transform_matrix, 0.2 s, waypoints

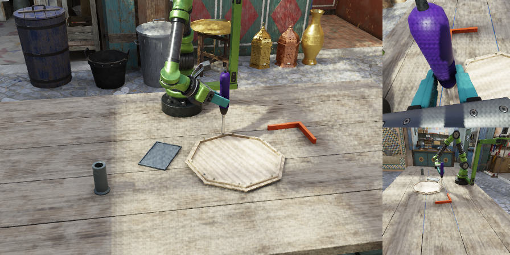R 265 101 917, -20 83 -52, 97 24 0, 33. Camera 1481 -205 1527, -86 14 -50, 16 99 1
matrix: -0.124 0.971 -0.205 0.265 0.500 0.240 0.832 0.101 0.857 0.001 -0.516 0.917; gripper: 0.033

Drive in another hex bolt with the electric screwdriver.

matrix: -0.124 0.971 -0.205 0.265 0.498 0.239 0.833 0.101 0.858 0.001 -0.513 0.918; gripper: 0.000
